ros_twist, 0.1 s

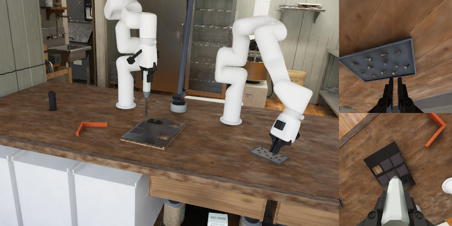R 399 -73 292, 0 0 -100, -55 -84 0, 34. L 451 544 55, 25 -27 -93, 72 69 -1, 8. Camera 1652 373 604, -91 -24 -35, -27 96 5

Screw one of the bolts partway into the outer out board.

right_twist: {linear: {x: 0.000, y: 0.000, z: 0.000}, angular: {x: 0.00, y: 0.00, z: 0.00}}
right_gripper: {position: 0.000}
left_twist: {linear: {x: -0.002, y: 0.008, z: -0.026}, angular: {x: -0.04, y: -0.07, z: -0.06}}
left_gripper: {position: 0.009}
